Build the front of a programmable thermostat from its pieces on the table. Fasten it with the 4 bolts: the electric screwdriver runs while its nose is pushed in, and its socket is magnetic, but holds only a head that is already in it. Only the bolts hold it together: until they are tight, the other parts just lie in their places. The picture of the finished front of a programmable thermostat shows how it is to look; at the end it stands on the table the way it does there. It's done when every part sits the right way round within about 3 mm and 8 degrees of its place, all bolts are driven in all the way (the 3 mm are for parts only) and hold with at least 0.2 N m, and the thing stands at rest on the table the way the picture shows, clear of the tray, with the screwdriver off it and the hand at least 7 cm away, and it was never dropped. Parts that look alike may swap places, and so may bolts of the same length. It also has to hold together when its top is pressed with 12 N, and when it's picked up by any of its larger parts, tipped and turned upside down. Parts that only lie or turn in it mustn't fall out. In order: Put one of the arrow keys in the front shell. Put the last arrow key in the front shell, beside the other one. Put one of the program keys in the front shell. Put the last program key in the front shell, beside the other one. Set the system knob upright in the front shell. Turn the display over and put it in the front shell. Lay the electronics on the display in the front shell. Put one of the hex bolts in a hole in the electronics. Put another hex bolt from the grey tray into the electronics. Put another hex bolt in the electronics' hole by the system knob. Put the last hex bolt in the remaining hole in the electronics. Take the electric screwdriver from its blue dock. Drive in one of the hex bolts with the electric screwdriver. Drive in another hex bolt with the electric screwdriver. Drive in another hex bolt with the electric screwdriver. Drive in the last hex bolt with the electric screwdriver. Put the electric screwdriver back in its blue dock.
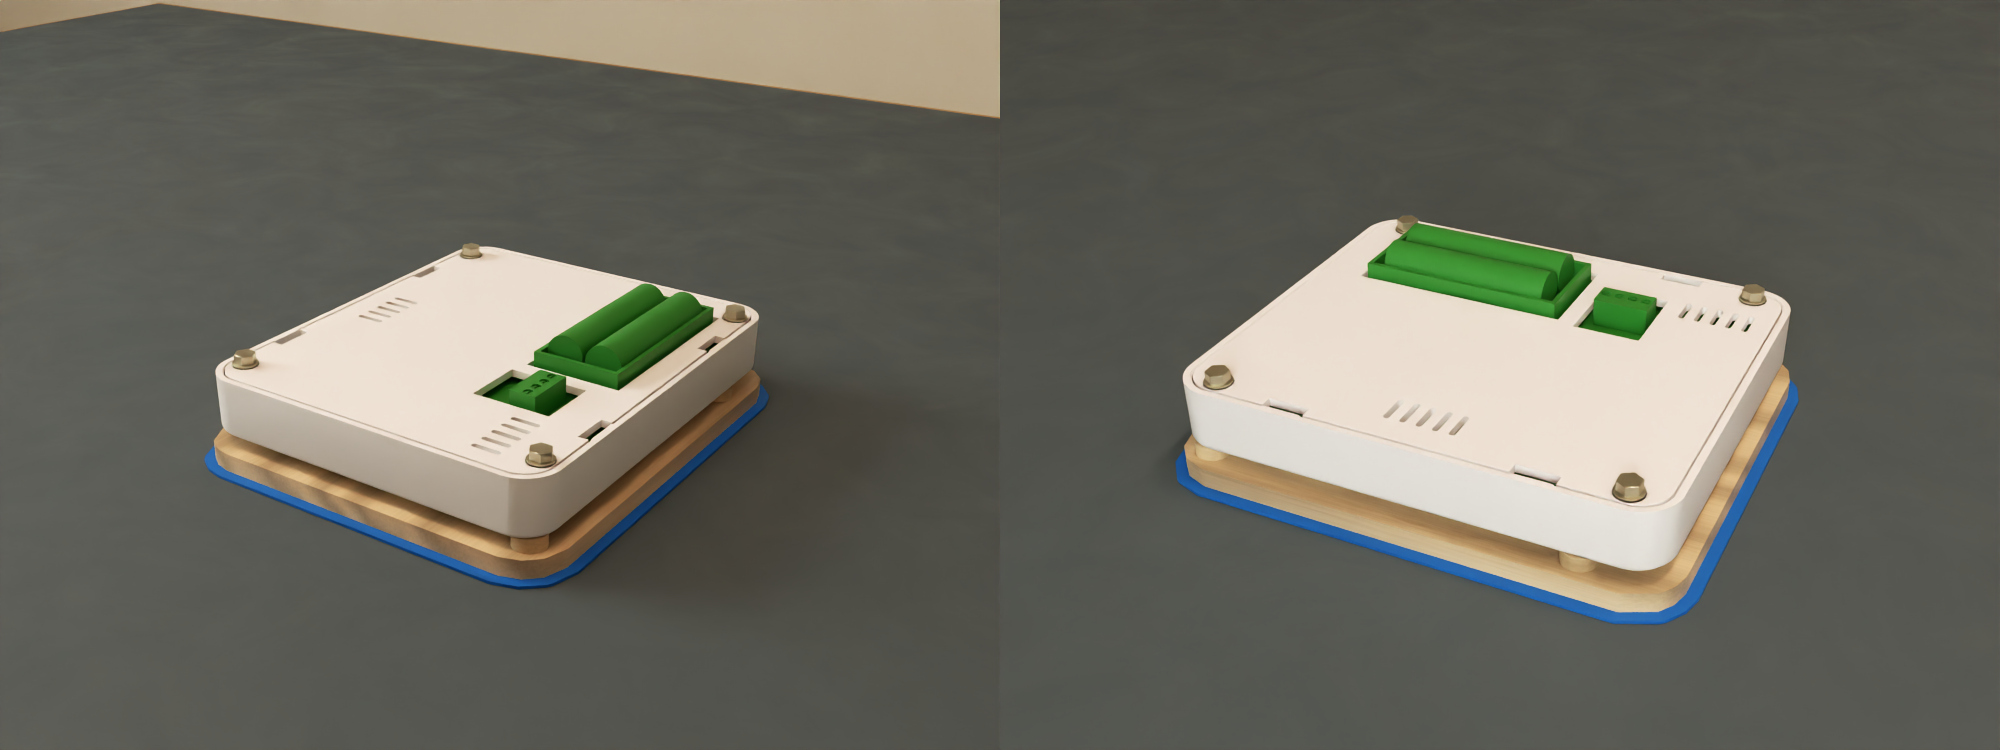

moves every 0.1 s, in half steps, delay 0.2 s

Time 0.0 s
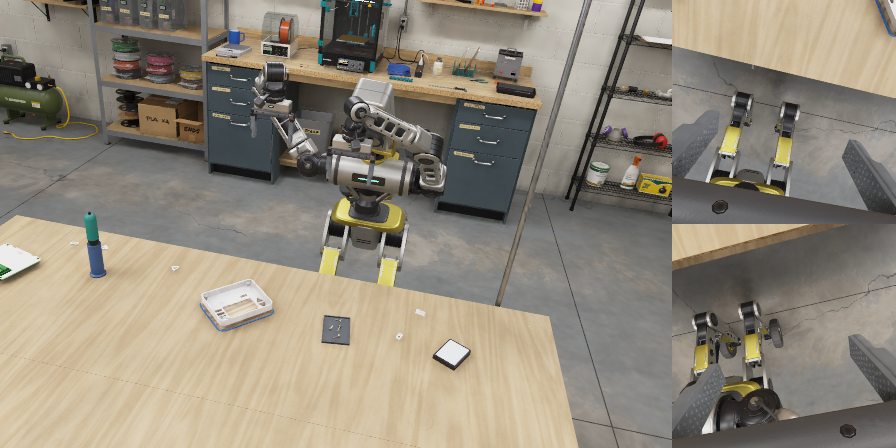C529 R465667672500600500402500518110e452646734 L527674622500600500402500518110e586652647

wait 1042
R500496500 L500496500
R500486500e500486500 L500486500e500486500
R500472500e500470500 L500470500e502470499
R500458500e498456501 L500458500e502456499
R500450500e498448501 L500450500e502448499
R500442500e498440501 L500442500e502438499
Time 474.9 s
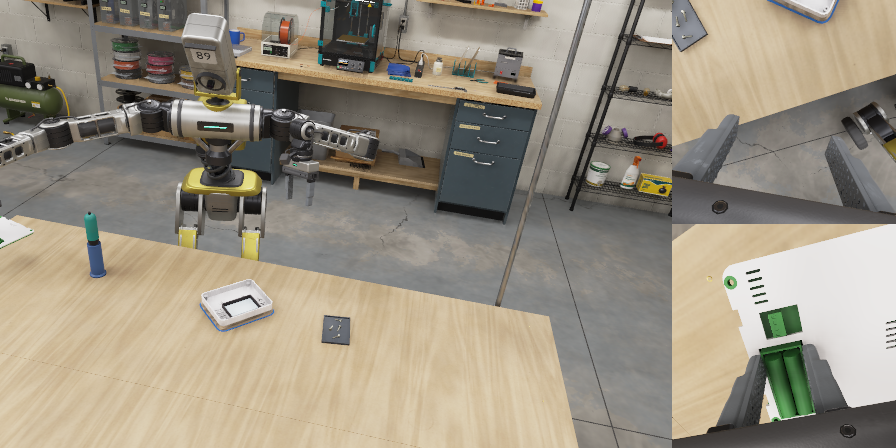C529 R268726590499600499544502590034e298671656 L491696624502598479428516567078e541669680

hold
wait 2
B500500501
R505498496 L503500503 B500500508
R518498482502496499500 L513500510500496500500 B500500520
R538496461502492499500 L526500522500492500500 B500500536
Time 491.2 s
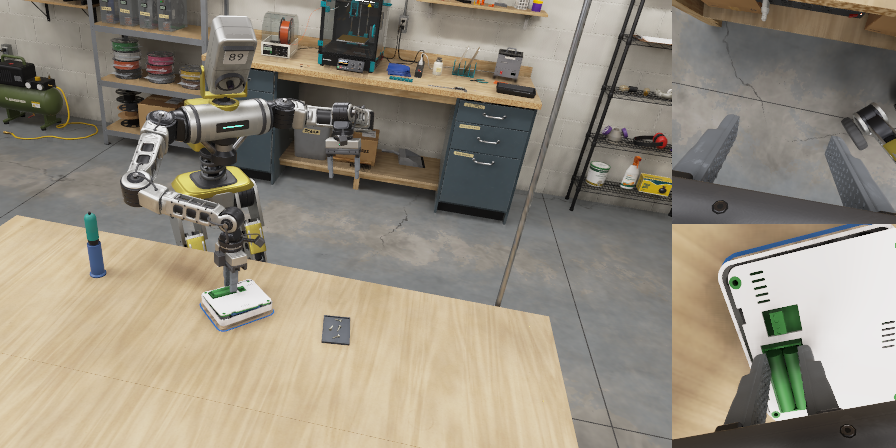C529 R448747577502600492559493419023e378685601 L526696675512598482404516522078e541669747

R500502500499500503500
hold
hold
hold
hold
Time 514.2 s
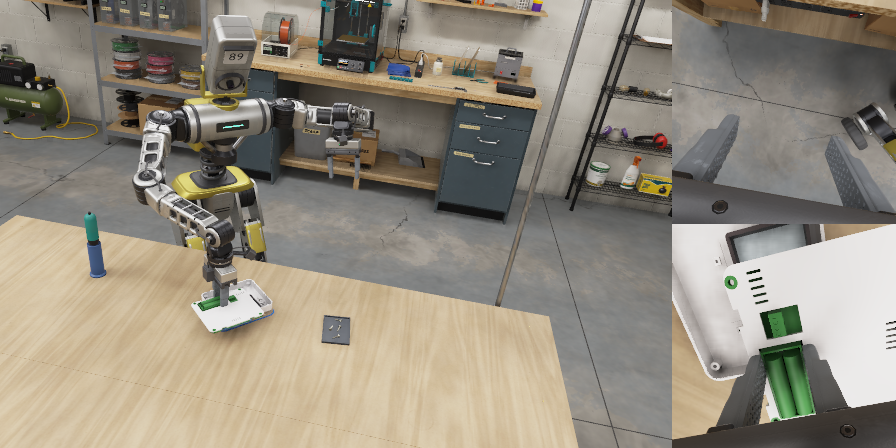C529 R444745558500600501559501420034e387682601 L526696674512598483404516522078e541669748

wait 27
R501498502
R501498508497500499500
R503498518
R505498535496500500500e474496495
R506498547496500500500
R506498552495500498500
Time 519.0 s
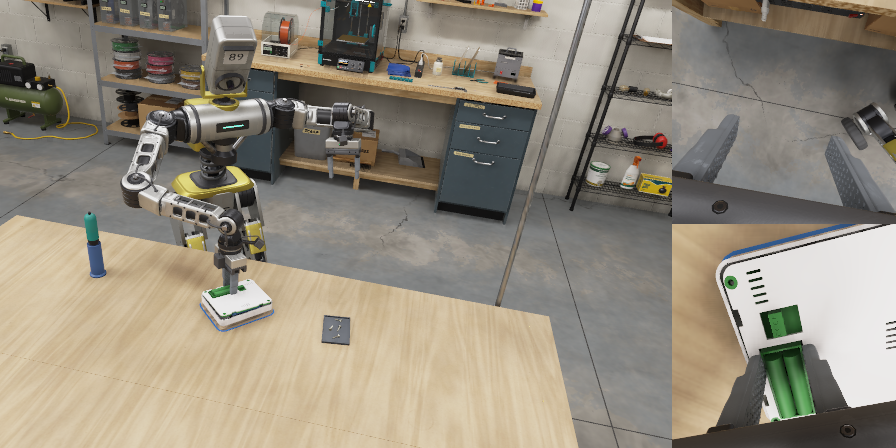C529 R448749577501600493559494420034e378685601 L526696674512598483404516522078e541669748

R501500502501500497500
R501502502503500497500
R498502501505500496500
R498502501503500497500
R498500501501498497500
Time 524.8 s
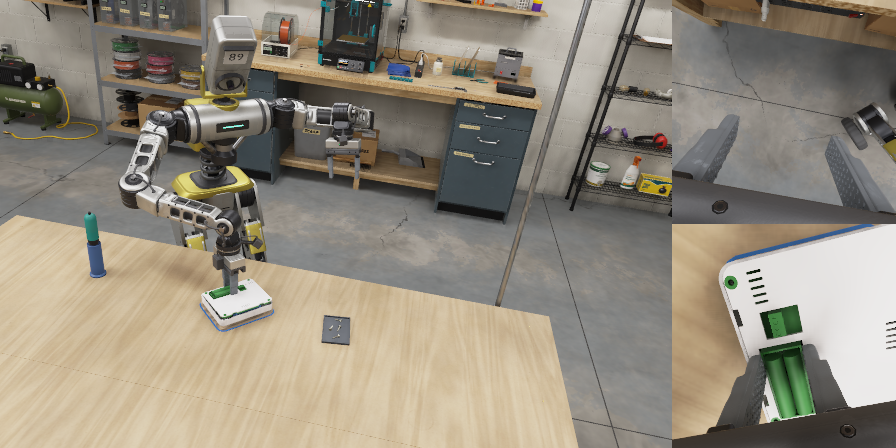C529 R448749577504600495559494420034e377686601 L526696674512598483404516522078e541669748

R497498503501500502500
R499498503503500501500
R500498504503500503500
R500500504505500502500
R499500503506500504500
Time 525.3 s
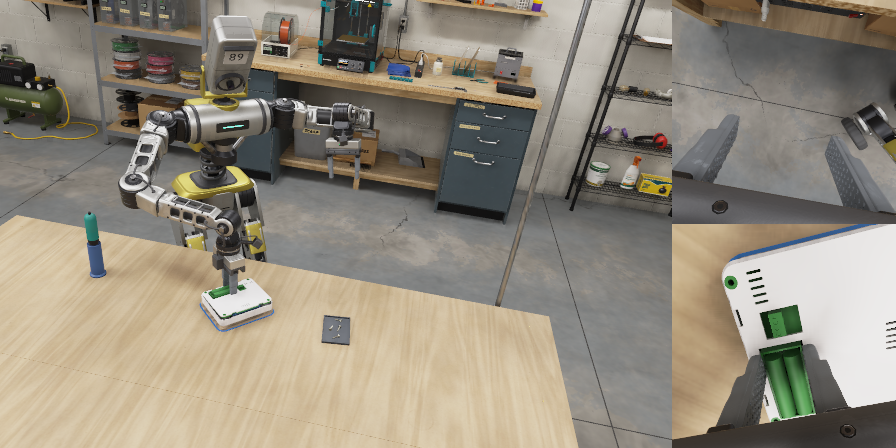C529 R447749578503600497559496420034e377686601 L526696674512598483404516522078e541669748

R497502503503500503500
R498506505498500501500
R497506503
hold
R494504502
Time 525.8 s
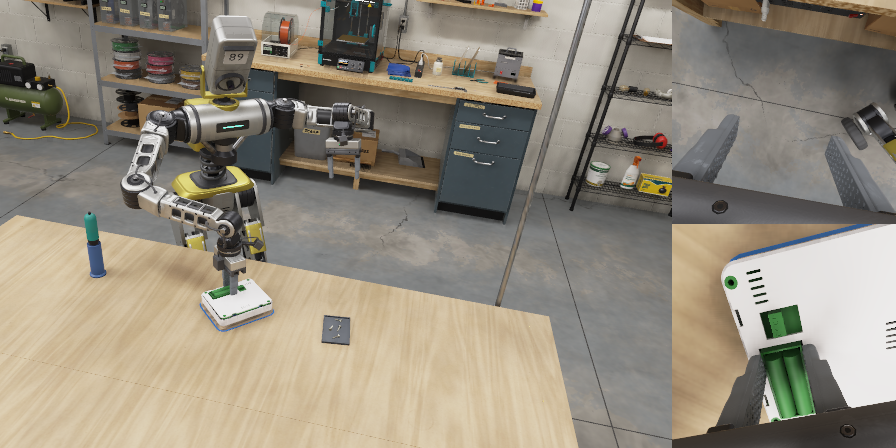C529 R448750578502600497559496419034e378686601 L526696674512598483404516522078e541669748

hold
R494504500
hold
hold
R494502500
hold
R493502499
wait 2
R493502499501500502500
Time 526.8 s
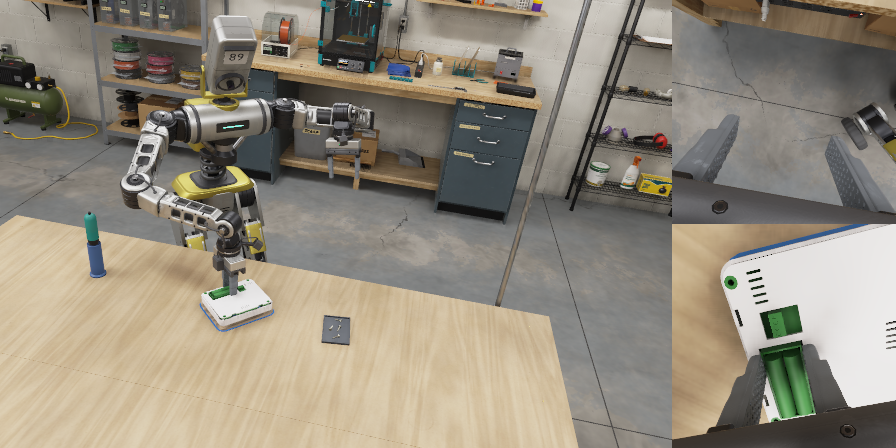C529 R447750578502600498559497420034e378686601 L526696674512598483404516522078e541669748

R495502498503500503500
R497502497504500505500
R499502498503500503500
hold
R499500498500500500500
hold
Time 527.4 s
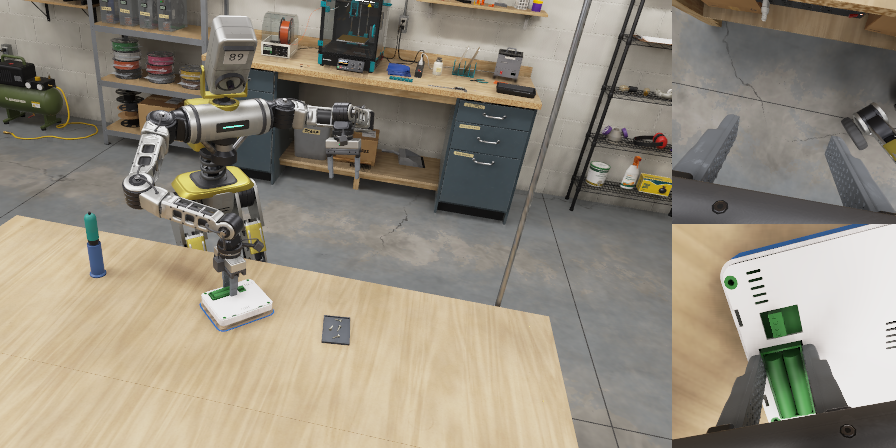C529 R447750578500600501559501420034e380686601 L526696674512598483404516522078e541669748

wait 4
R499500498
R501500497
hold
R504500498
R503500501
R501500502500500500500
R499500503
R498500501
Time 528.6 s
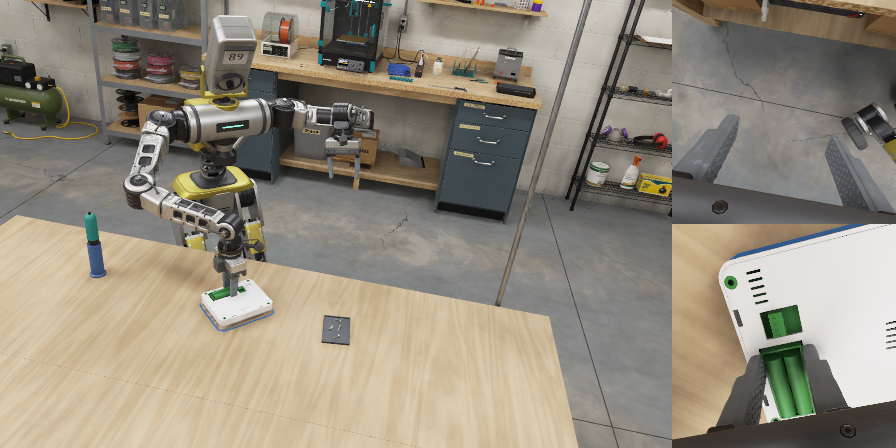C529 R448751578500600501559500419034e380687601 L526696674512598483404516522078e541669748

R499502498
hold
hold
R500504500
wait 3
R500504500503500501514
R500504500503500501511
hold
hold
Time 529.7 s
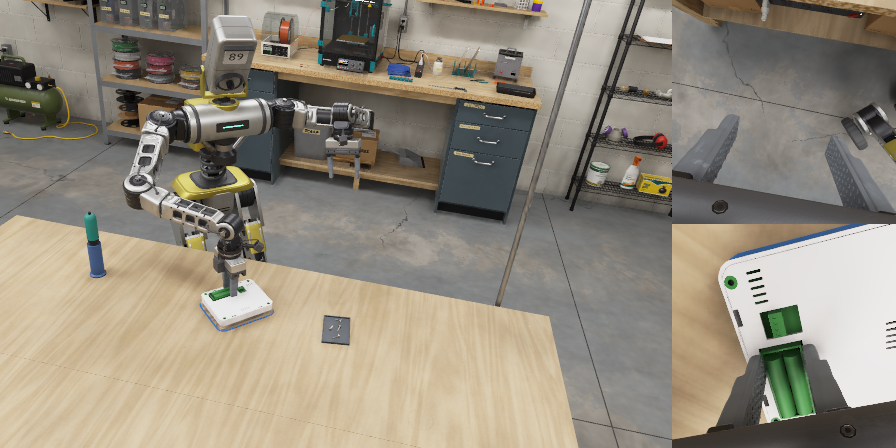C529 R447751578500600501559501419046e380687601 L526696674512598483404516522078e541669748

R500504500
R500500500
R500494500
R500484500
R501476502
R500474500
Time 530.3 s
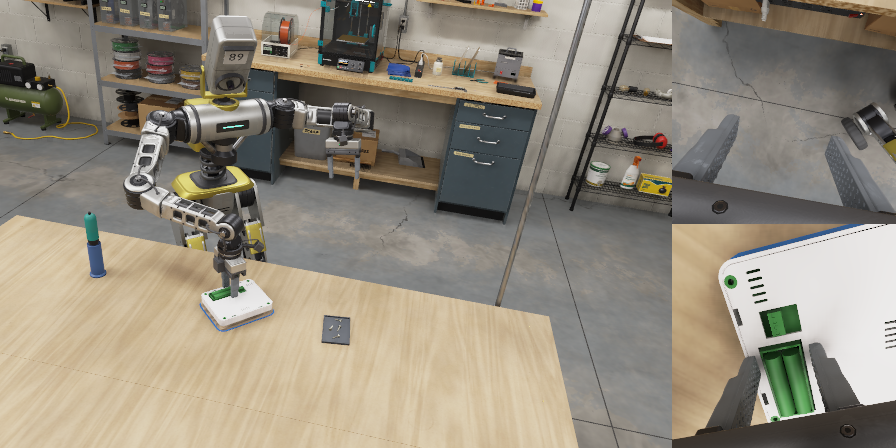C529 R447749577500600501559501419045e380686601 L526696674512598483404516522078e541669748

R500474500
R498480501
R498486501
hold
hold
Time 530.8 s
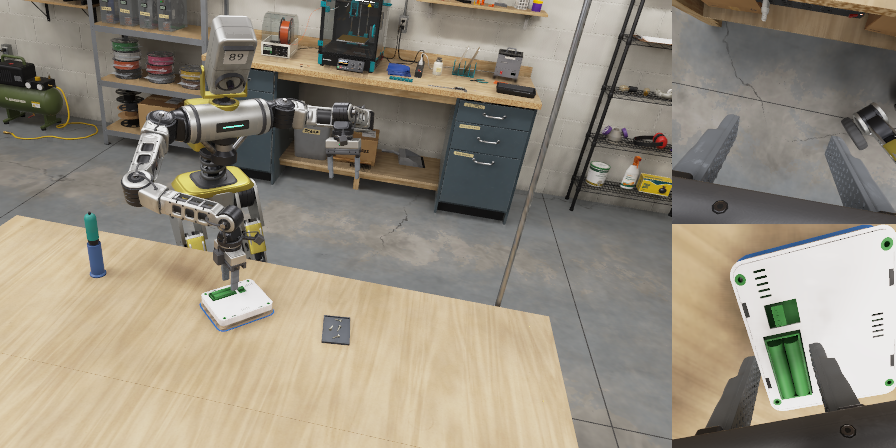C529 R447744578500600501559501419045e379684600 L526696674512598483404516522078e541669748

R500500500
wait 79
R500498500
R500494500
R502488499e498488496
R502486499
R500488500
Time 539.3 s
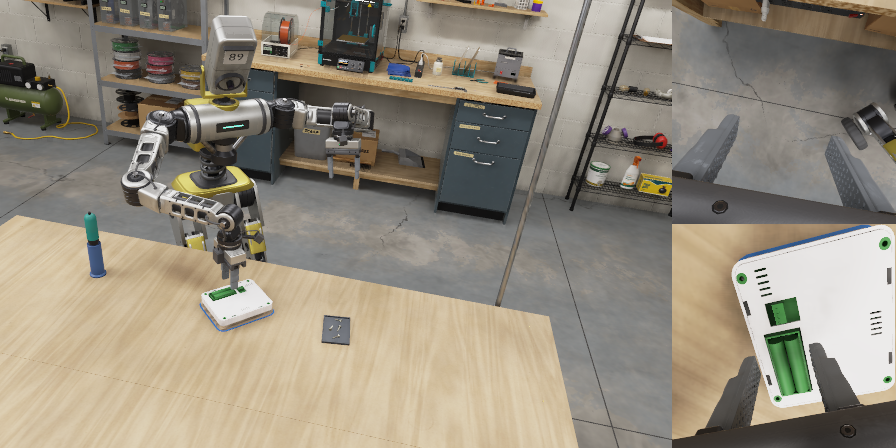C529 R447742578500600501559501419045e379683600 L526696674512598483404516522078e541669747

R500488500
R500490500
hold
hold
hold
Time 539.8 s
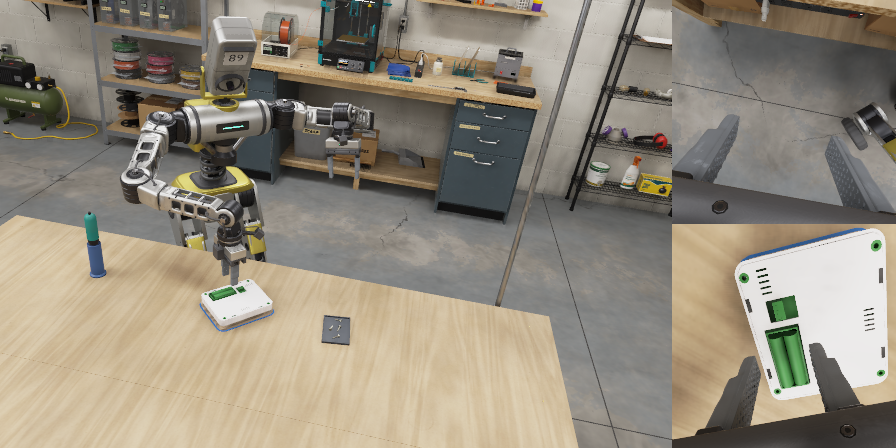C529 R447739578500600501559501419045e379681600 L526696674512598483404516522078e541670747

hold
B500500501
R507500501500498500500 L502500506500498500500 B497500509
R519500505500496500500 L507500517500496500500 B493500521
R538498513498492501500 L509500533500492500500 B489500535
R548498517498490501500 L511500543500490500500 B486499547
R553500519500488500500 L512500545500490500500 B483499557
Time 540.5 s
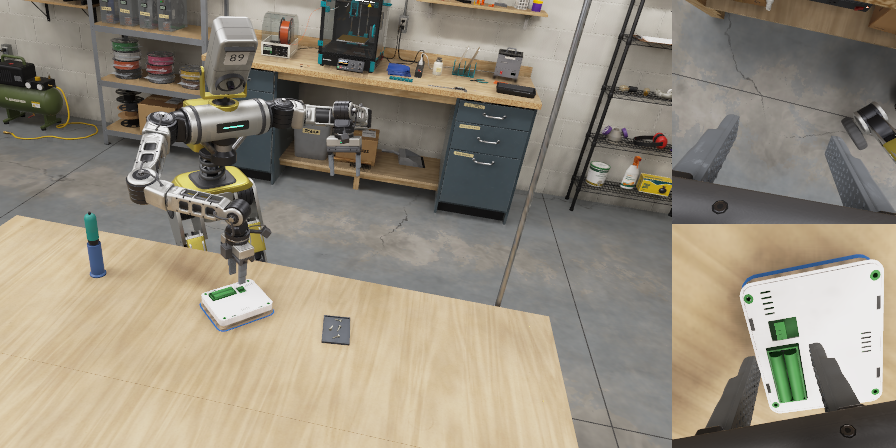C529 R461739585500600501568501427045e388681600 L528696690514598484402516511078e536669760

R547500520500490500500 L508500542500490500500 B480499565
R539498521499492498500 L505500539500490500500 B478499572
R532498520499492498500 L501500534500492500500 B477498576
R521498515 L498498522500494500500 B476498577
R512500508500496500500 L498498512 B477498576
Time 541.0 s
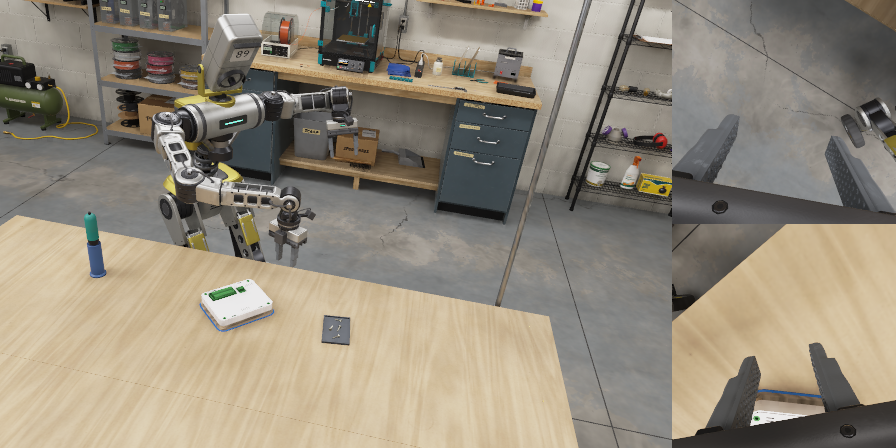C529 R492739613499600501587501451045e420682611 L524696734518598489403516481078e507667807

R503500501 L499500503 B478499572
R496500495500502500500 L501500493500502500500 B480499567
R488500486500504500500 L504500483500504500500 B482499558
R479500476500506500500 L507500475500506500500 B485499548
R475502465500508500500 L510500466500508500500e531502476 B489499537
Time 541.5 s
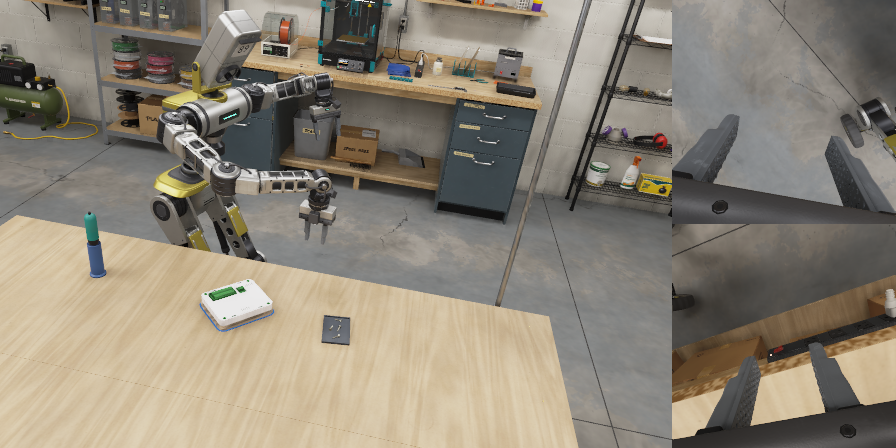C529 R507739645499600501597501475045e439682625 L508696769520598494411516457078e473667836

R471502460500510500500 L514500460500510500500 B493500524
R469502456500512500500 L517500456500510500500 B498500511
R467502455500512500500 L517502456500510500500 B504500502
R472502462500510500500 L513500462502510499500 B513500499
R481502475 L509500475 B523500499
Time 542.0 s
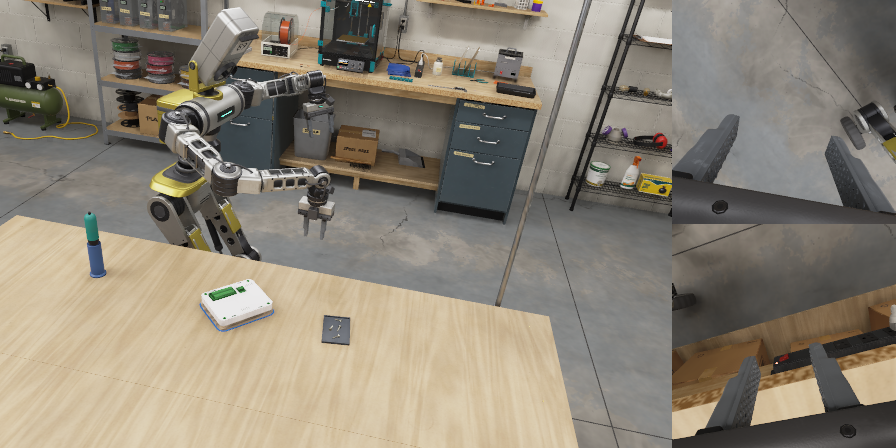C529 R504739644499600500596501473045e436682621 L506696769520598493411515457078e471668836

R494500490 L506502489 B533500500
B542500501
B550500501
B556500500
R500502500 L501500497498502501500 B562500500
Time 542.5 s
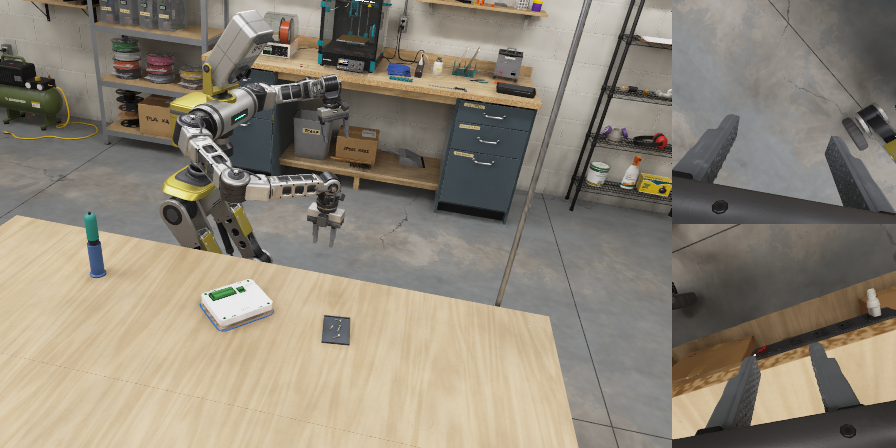C529 R519739634499600500596501471045e450682612 L524696760520598493410516460078e492669827

R500502500500502500500 B566500500
B569500500
B570500500
B570500501
L501500502 B568500501
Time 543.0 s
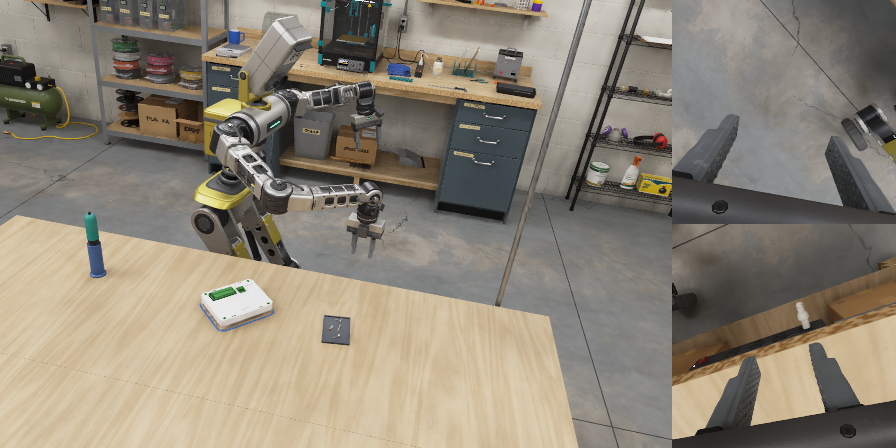C529 R552739623499600501595501470045e484682600 L558696748520598492409516460078e525669815

B564500500
L500500500 B559500500
B553500500
B547500500
B539500500
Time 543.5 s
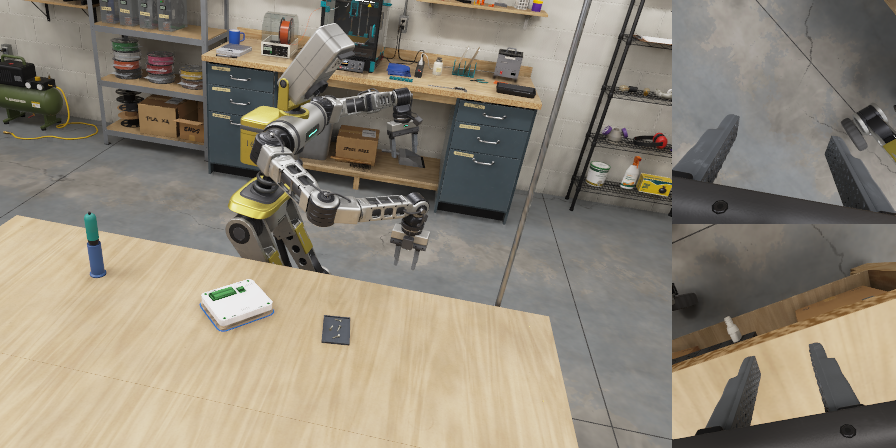C529 R584740612499600501596501470045e515682589 L589696737520598493410515460078e556669804

B529500500
B519500500
B509500500
R497498499 B503500496
R490498491500502500500e493492492 L501498491502502499500 B500500486
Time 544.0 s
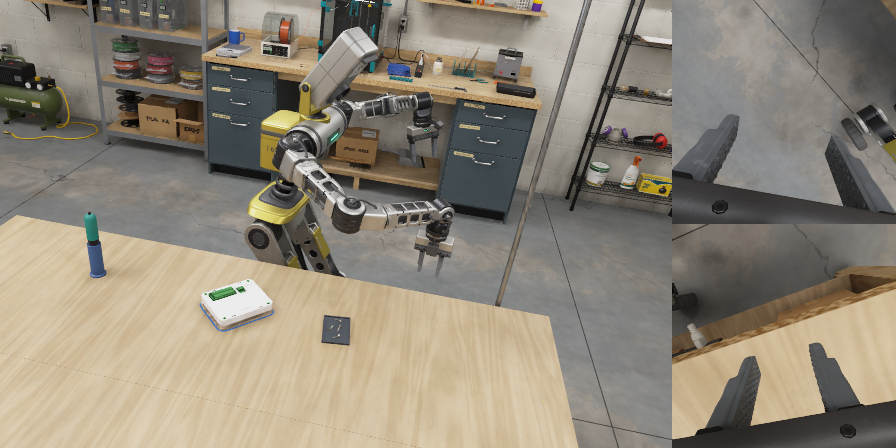C529 R597740607499600501596501470045e529682585 L602696732520598493410515460078e570669800

R480500478500506500500 L505500476502506499500 B500500472
R470502463502510499500 L509500459500510500500 B500500458
R462502459502510499500 L509500453500510500500 B500500447
R459500463500510500500 L507500454500510500500 B500500438
R462500470500510500500 L506500461500510500500 B500500431
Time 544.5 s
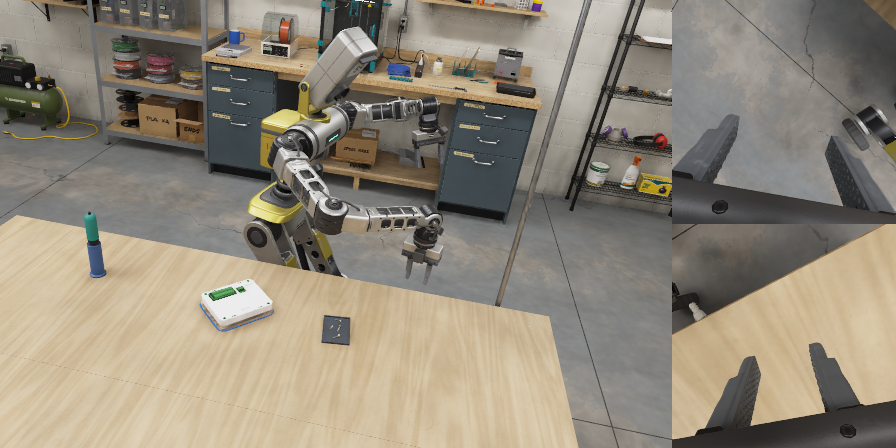C529 R575739587500600501588501452045e508681577 L607696708518598489403516480078e586670783

R469500478500508500500 L502500467500508500500 B500500426
R475500486500506500500 L498500475500506500500 B500500424
R482500492 L498500484500504500500 B500500424
R492500497501502502500 B500501426
R503500501 L501500502 B500501431
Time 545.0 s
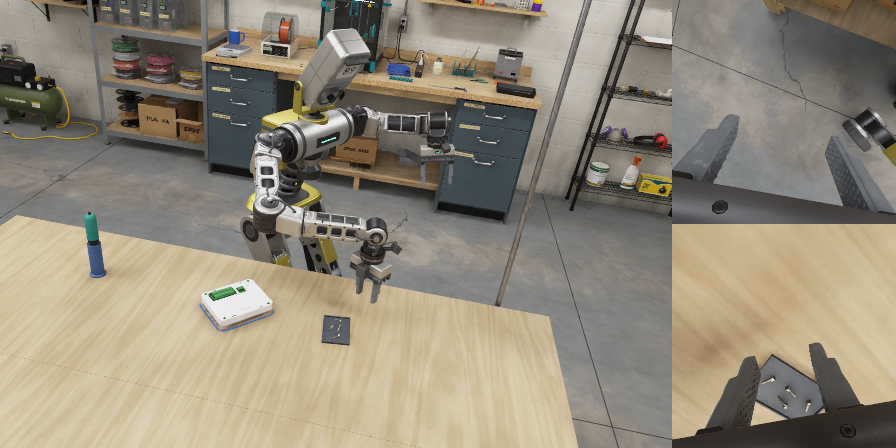C529 R534739564500600501567500426045e466681575 L604696668513598484402515513078e607671746

R515498505500498500500 L503500514500498500500 B500500439
R525498507500494500500 L506500521500494500500 B500500450
R535500507500492500500 L509500529498492501500 B500500461
R545500510500490500500 L515500537498490501500 B500500473
R552500511498490501500 L517500543500490500500 B501500487
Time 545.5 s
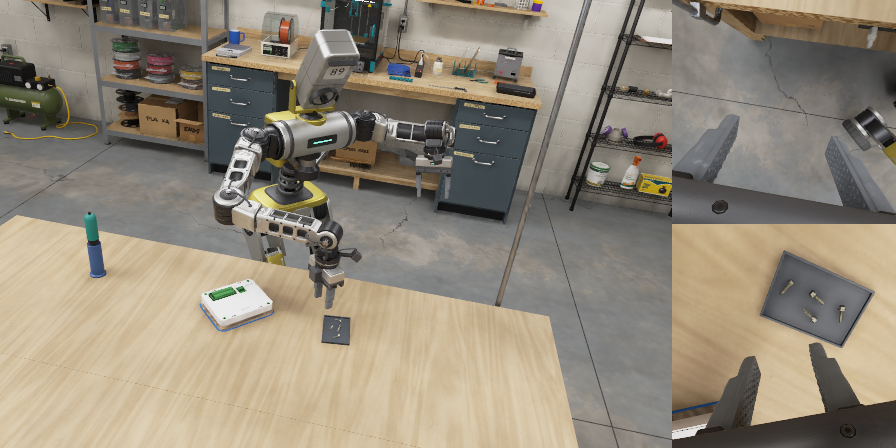C529 R514739559500600502555501416045e446681582 L598696652511598482405515527078e615670724

R554500511498490501500 L515500543500490500500
R549500510500490500500 L516500539500490500500
R533500508500492500500 L509500529500492500500
R515500505 L503500514
hold
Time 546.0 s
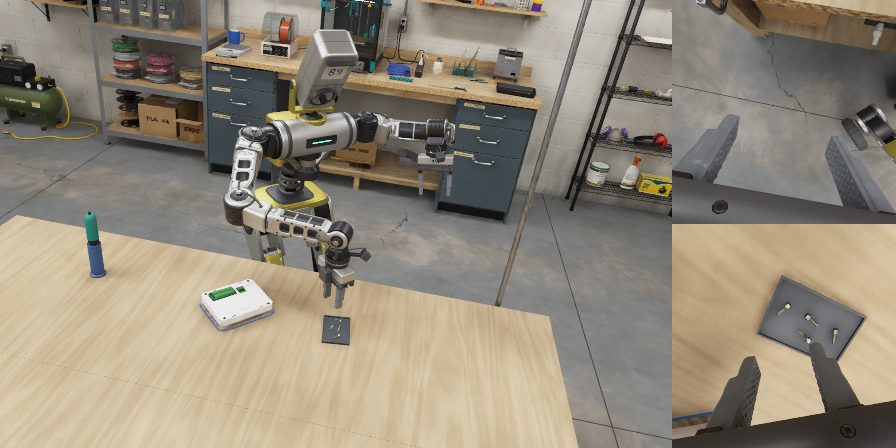C529 R524739561500600501560501420045e455682583 L601696659512598482403516521078e614669732

hold
hold
R503500501 L501500502
hold
hold
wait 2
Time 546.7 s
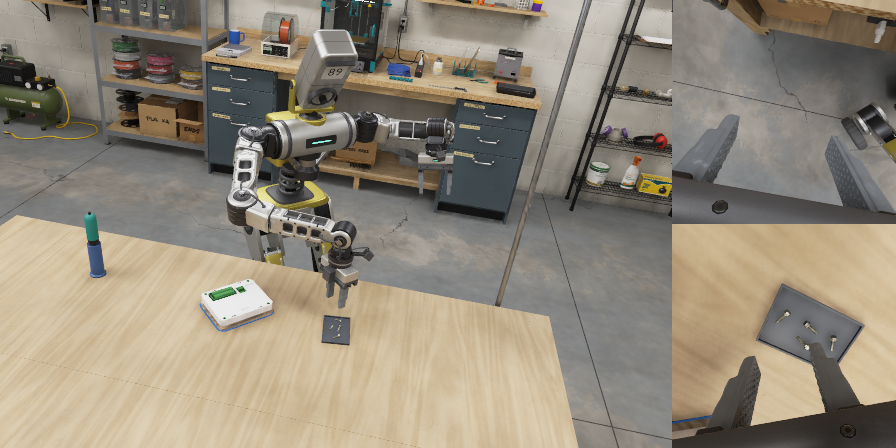C529 R524739561500600501560501420045e456682583 L601696660512598483403515521078e614669733

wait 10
R500500500500504500500
R499500498500512500500
R501502497500524500503
R504502494499538503500
R506504493499552503494
R505504491497564503500
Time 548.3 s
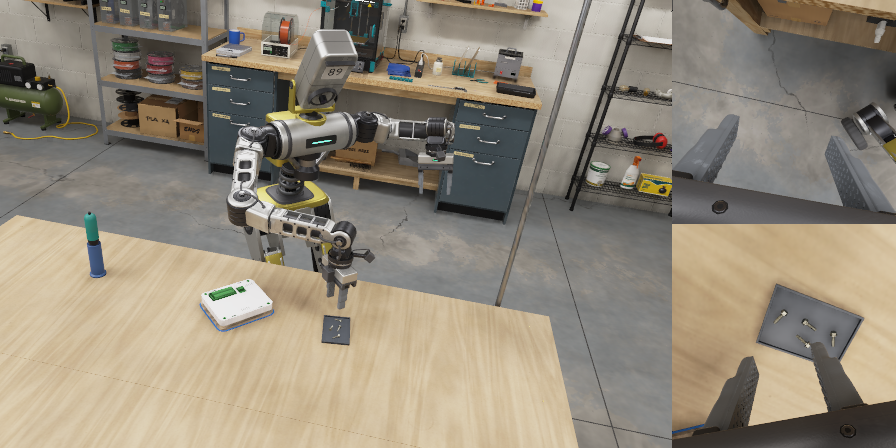C529 R525740561499600501546501411048e456683583 L601696660512598483403516521078e614669733

R505504491496570502500
R505504491496572502500
R504504490496574502496
R504506490496572502500e512500502
R504506490496572502500
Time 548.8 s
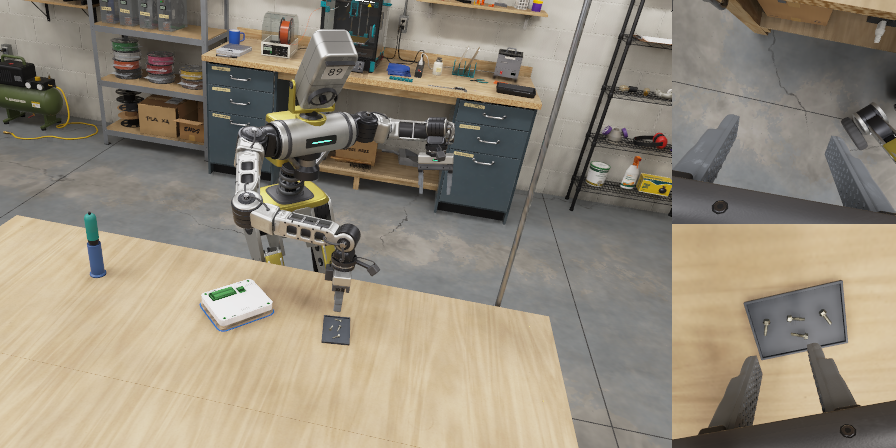C529 R526741558497600499484499401038e460684584 L601696660512598483403515521078e614669733

R504504490496572500500
R504504490496574500497
R504504490496572500500
R506504489496572500500
R505504491496572500500
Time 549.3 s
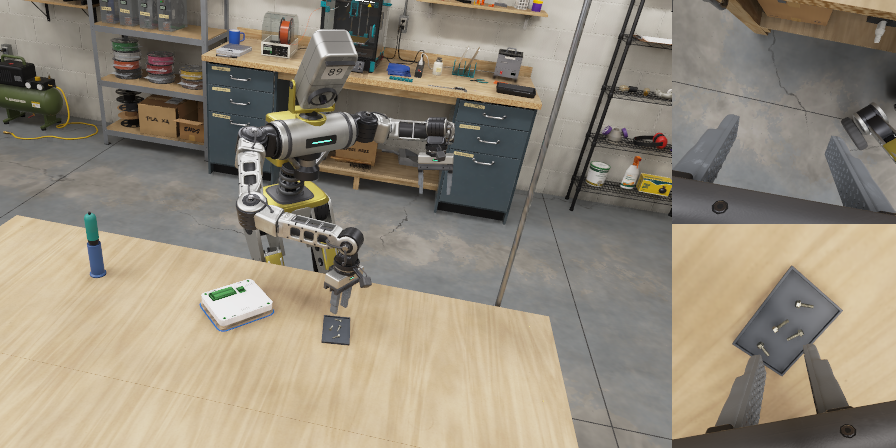C529 R527742556496600497427495432035e463686584 L601696660512598483403516521078e614669733

R505504491494572500496e514500503
R507506491494572500500
R506504489493574499500
R504504490493574499500
R504504490493572499497
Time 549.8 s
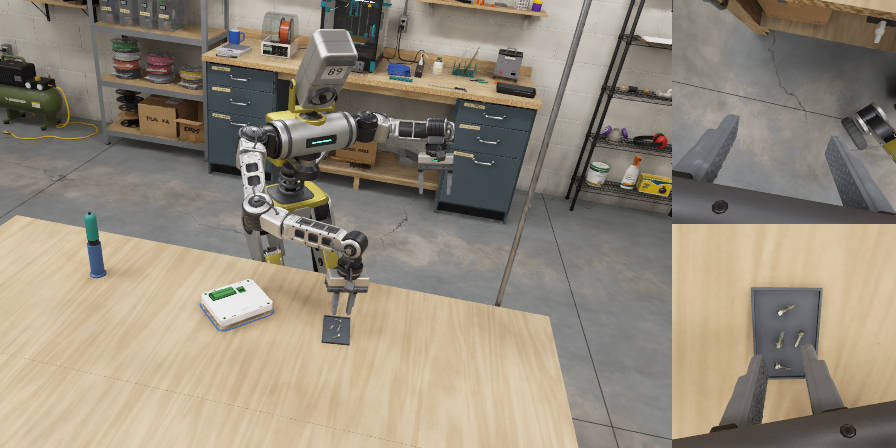C529 R529743553493600496400493493031e467687586 L601696660512598483403515521078e614669733

R504506490493572499500
R505506491493572499500e515500505
R505504491493572499500
R504506490493568499497
R503512492493560499500
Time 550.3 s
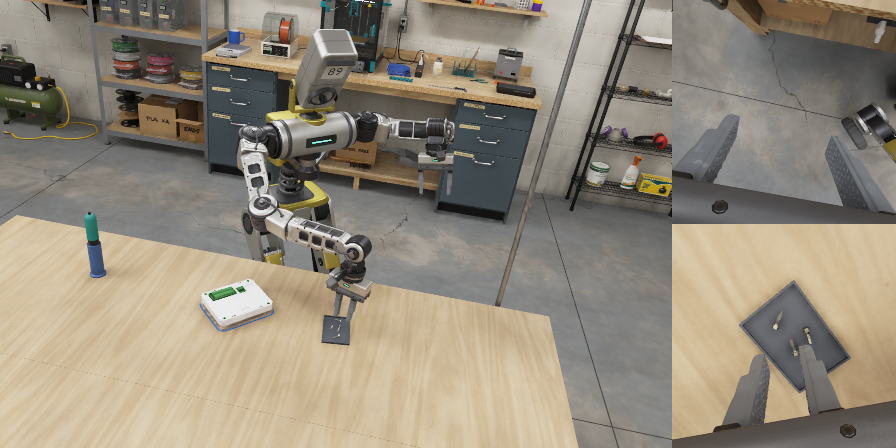C529 R530744550491599494418496557028e471687587 L601696660512598483403516521078e614669733

R501516493493546499500
R502518495495532498500
R500518496497520499500
R499516498
R500512500
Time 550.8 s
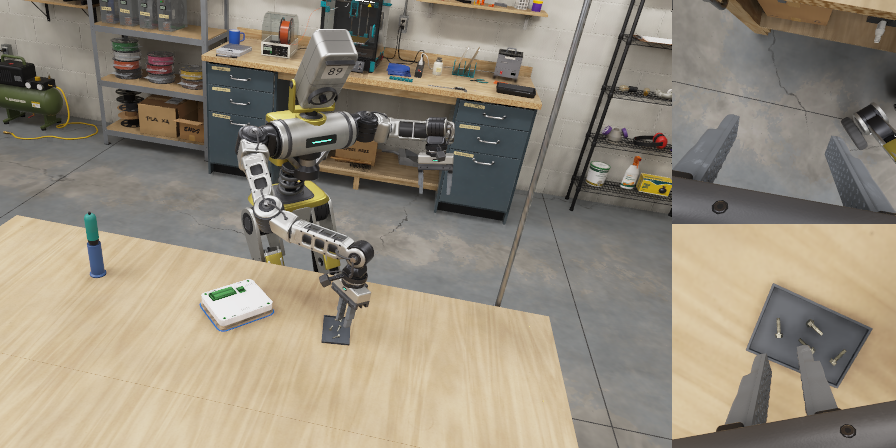C529 R530749549490599494445500584025e474690589 L601696660512598483403515521078e614669733

hold
hold
hold
hold
hold
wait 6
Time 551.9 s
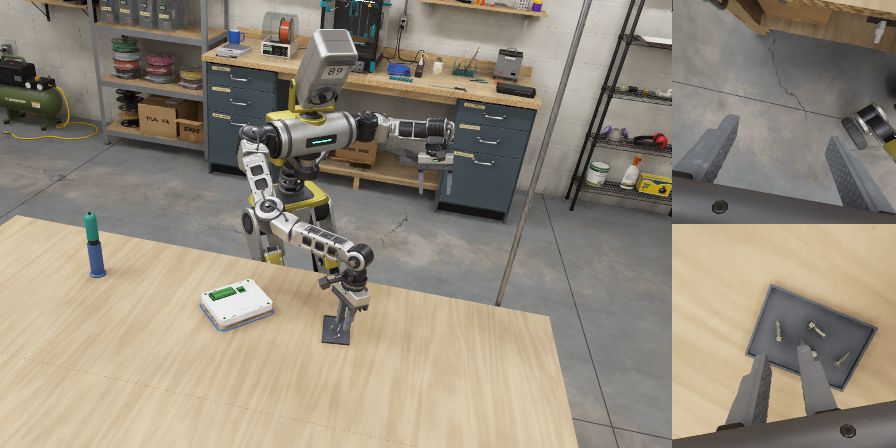C529 R530750549490599493445500584025e474690589 L601696660512598483403515521078e614669733

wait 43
R500500500500500500496
R497504499
R497510497500500500493
R496520495
R498530494
R498532494
R498528496
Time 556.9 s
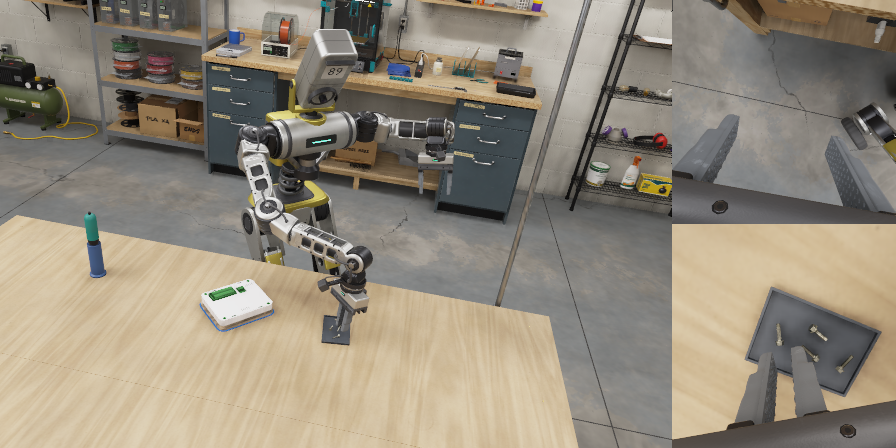C529 R530753548490599493446500584015e475691590 L601696660512598483403515521078e614669733

R498520496
R499514498500500500503
hold
R500504500500500500495
R500504500500500500482
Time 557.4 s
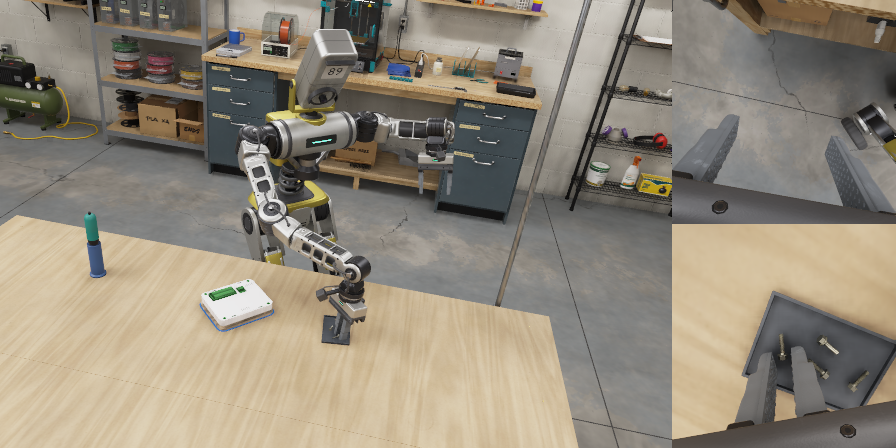C529 R529758547490599494445500584018e476693591 L601696660512598483403516521078e614669733

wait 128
R498504501
hold
hold
hold
hold
hold
hold
hold
hold
hold
hold
hold
hold
hold
hold
hold
hold
hold
hold
hold
hold
hold
hold
hold
hold
hold
hold
hold
hold
hold
hold
hold
hold
hold
R498498501
R498490501
R491476499501502497500
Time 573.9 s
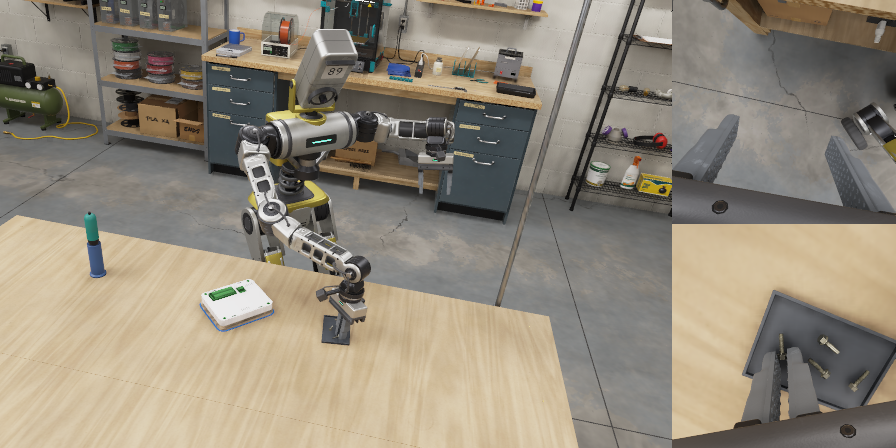C529 R529758547490599493445500584008e476693591 L601696660512598483403515521078e614669733

R480466499501502493500e451492479
R458466498503504486500
R439470499504504479500
R420474500508506471500
R406480502508508467500
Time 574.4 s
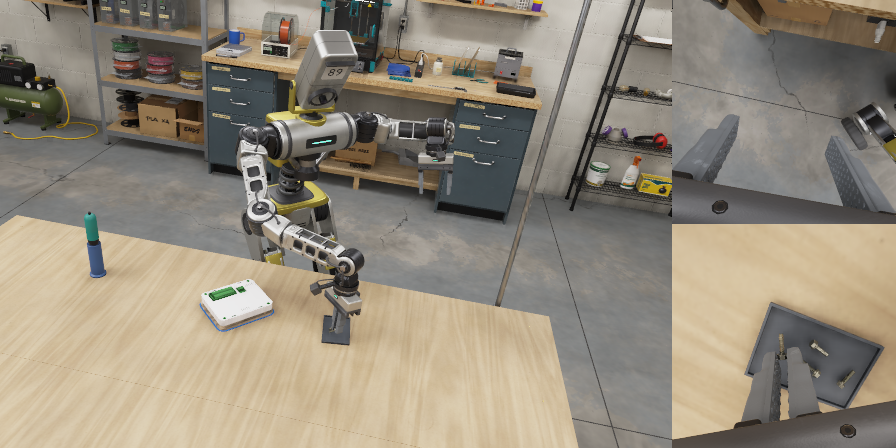C529 R521751547500600495448504585008e459693586 L601696660512598483403515521078e614669733

R399484500509508464500
R399484500509508464500
R400480499509508464500e374478536
R401478501512506465500
R401478501512506465500
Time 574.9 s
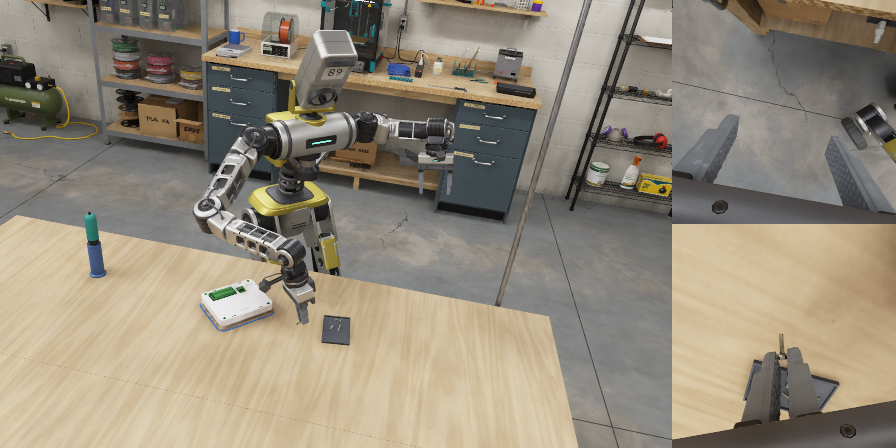C529 R498746547528596500456513589008e422692591 L601696660512598483403515521078e614669733

R399480502512506465500
R400478499512506465500
R401476495514506464500
R399478496514506464500
R398478498514506464500
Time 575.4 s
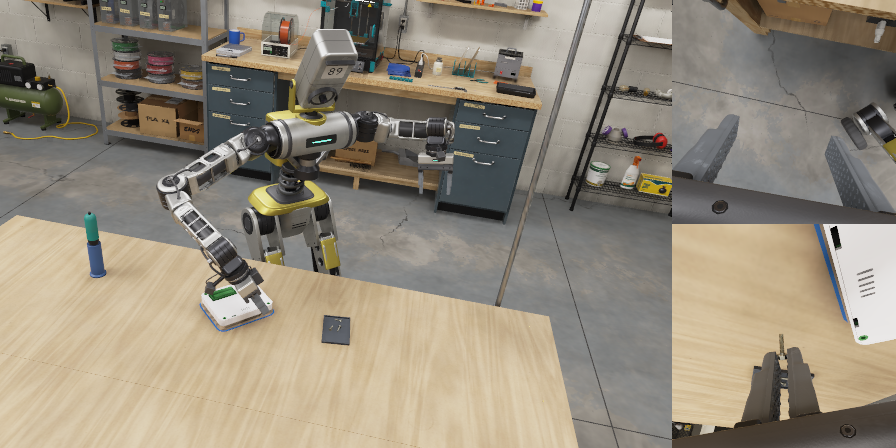C529 R469740547560580508467516593008e400681603 L601696660512598483403515521078e614669734

R402476499514506466500
R409478498512504467500
R421492497510502472500
R439508499509502479500
R464522502507500486500
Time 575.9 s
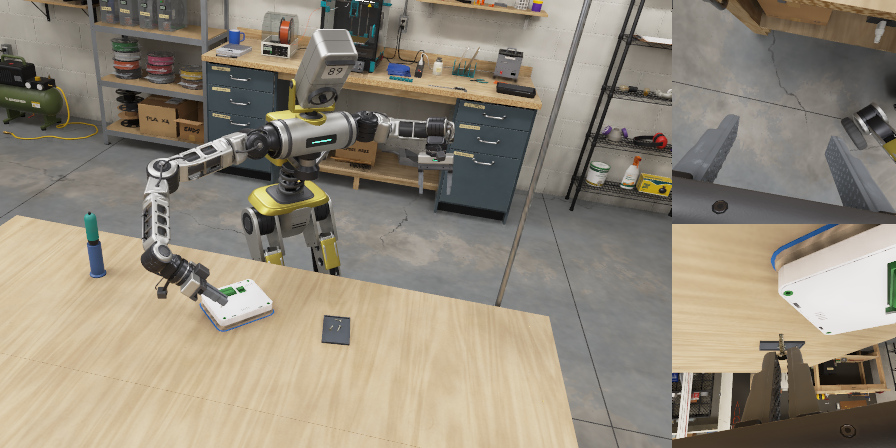C529 R446734546580559512475514596008e395678607 L601696660512598483403515521078e614669734

R484530502
R494528502501500497500
R498522501
R500512500
hold
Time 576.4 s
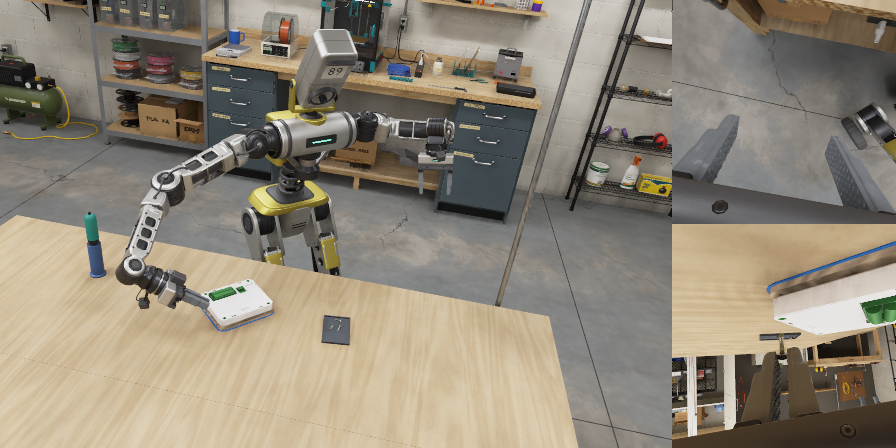C529 R438740546585551513477513597008e399686605 L601696660512598483403515521078e614669733

hold
R500500500
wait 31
R504500500
R514502503
R528502504498498501500e492486501
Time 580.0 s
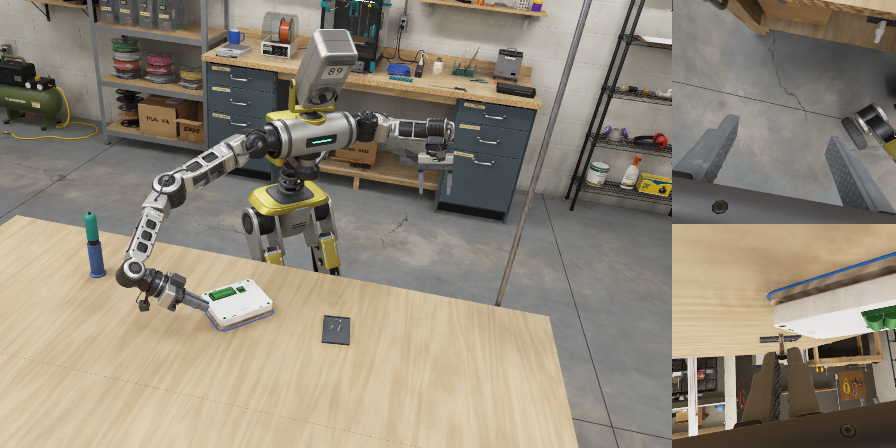C529 R438741546585551513477512597008e399686605 L601696660512598483403515521078e614669733

R537502507
R542502507496500502500
R542506509496500502500
R535508507
R523510504
